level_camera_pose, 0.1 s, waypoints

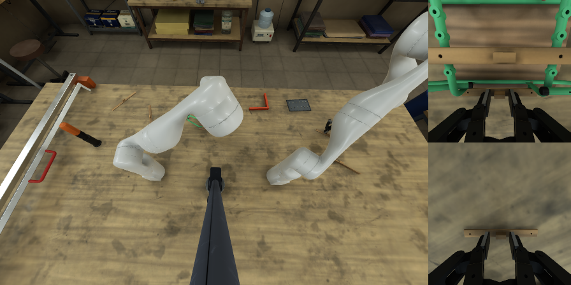R 708 767 409, 0 100 0, 85 0 -52, 34. L -5 744 445, 0 100 0, 100 0 -6, 31. Camera 803, 0 91 41, 100 0 0
R677692352500600500585500448034 L499686361500600500600500494031

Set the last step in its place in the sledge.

R677693352500600500585500448015 L499686361500600500600500493031
